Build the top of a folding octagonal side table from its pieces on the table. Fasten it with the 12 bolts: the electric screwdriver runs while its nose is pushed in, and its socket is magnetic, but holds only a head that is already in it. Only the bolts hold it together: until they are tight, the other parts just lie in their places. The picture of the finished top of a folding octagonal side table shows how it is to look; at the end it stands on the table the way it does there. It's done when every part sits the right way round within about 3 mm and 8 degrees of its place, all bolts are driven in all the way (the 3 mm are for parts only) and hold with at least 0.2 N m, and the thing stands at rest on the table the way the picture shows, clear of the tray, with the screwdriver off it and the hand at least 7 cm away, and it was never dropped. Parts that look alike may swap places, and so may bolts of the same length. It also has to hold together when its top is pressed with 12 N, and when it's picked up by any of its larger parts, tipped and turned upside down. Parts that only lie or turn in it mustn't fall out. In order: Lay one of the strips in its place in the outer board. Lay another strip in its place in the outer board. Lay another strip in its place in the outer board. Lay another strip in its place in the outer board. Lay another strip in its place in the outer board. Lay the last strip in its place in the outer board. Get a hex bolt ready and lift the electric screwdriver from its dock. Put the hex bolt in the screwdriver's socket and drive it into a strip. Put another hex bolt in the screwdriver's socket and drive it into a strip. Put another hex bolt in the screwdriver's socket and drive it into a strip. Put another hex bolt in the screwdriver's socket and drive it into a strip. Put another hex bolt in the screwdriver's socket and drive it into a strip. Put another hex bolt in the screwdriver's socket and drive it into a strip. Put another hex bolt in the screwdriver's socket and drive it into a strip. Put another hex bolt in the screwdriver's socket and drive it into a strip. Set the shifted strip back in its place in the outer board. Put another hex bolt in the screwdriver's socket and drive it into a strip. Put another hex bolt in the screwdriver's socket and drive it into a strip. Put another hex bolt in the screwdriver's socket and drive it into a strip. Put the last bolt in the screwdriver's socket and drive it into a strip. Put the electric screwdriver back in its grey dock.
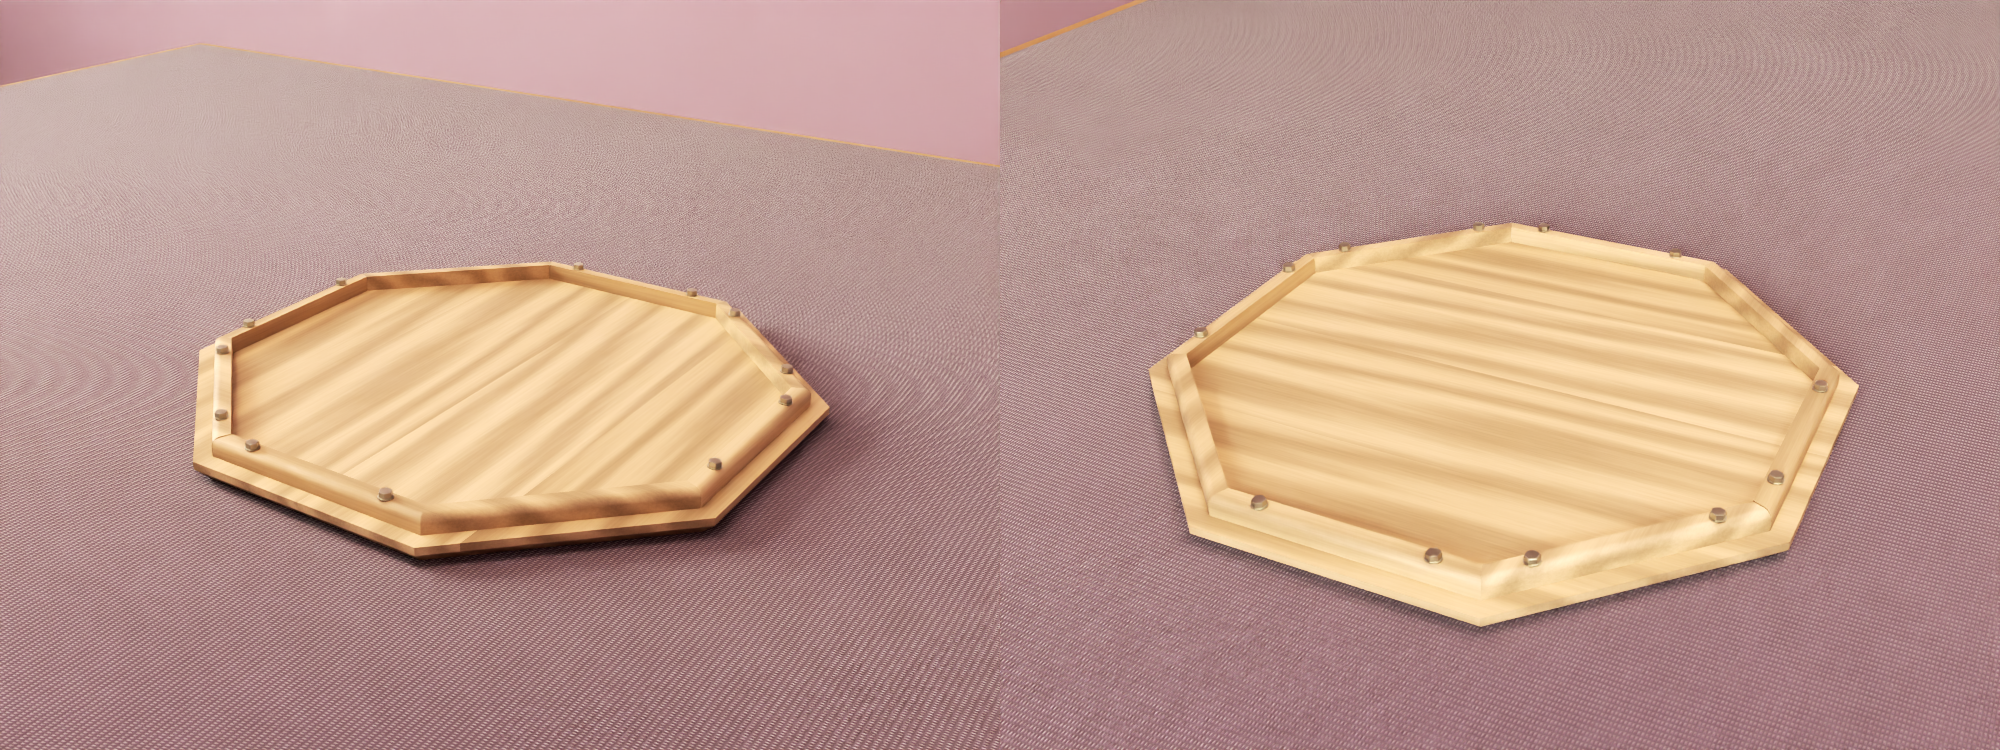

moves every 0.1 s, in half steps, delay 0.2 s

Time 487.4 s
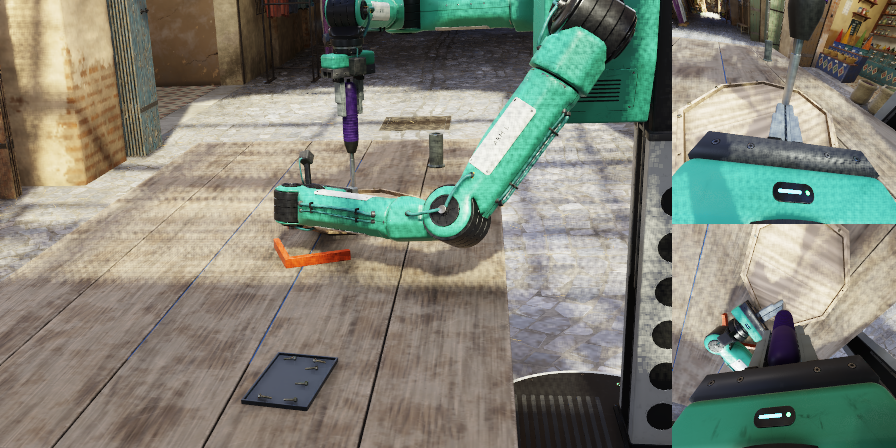C518 R507585704500600499581501559033e543538790 L507628704558513581581500442001e553614609

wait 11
L502498499500500500515
hold
hold
R502496499
hold
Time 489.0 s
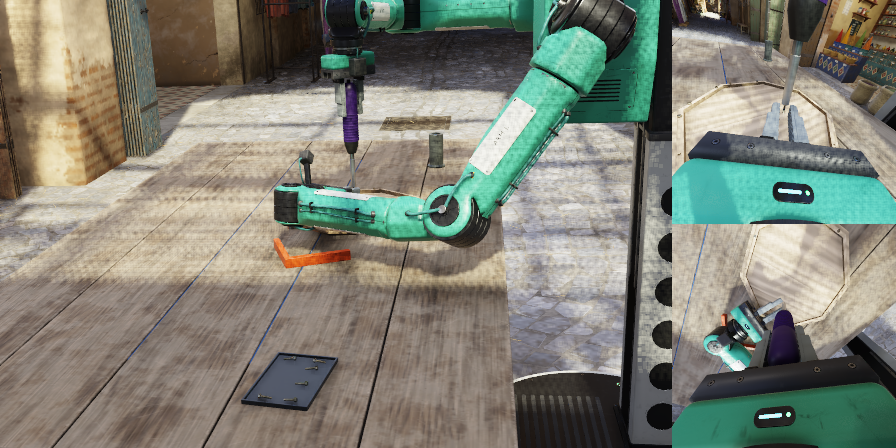C518 R507585704500600500581500559033e543538790 L507628704558513581581500442016e553614609

L501498497498500504500
L499496494493500507500
L493492485482500513500
L487490475472500522500
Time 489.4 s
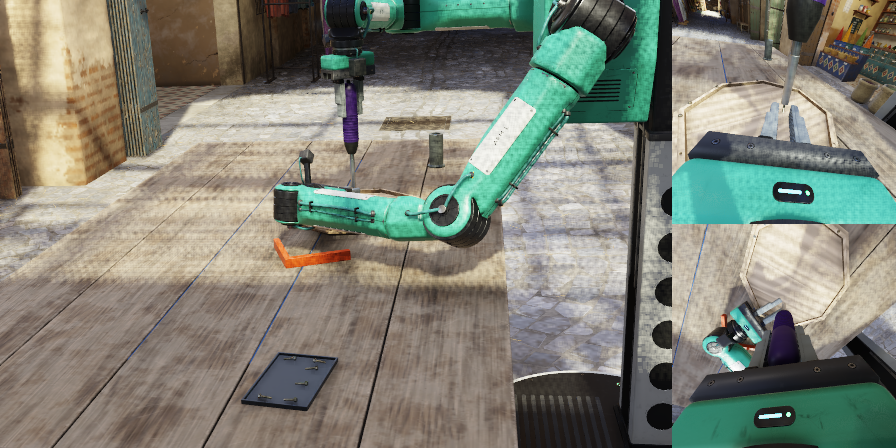C518 R507585704500600500581500559033e543538790 L507628704558515580581500442016e553614609

R497496502 L483490454465502531500
R490496506497500499500 L483492431461504536500
R478498514496500500500 L482494410465506538500
R465502524491500501500 L479494398471508537500
